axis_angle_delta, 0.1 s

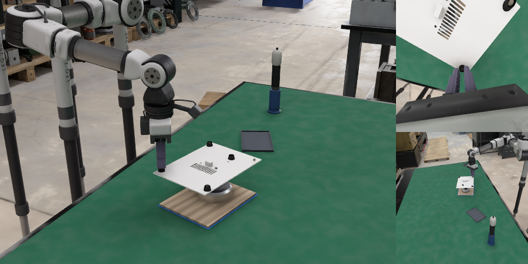R 570 -331 123, -1 1 -100, 55 -84 -1, 12. Base. Camera 1153 -1236 670, -43 81 -40, 88 47 -1

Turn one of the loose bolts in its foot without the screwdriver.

position: 0.0 0.0 0.0; rotation: 0.00 0.00 1.00 6.5
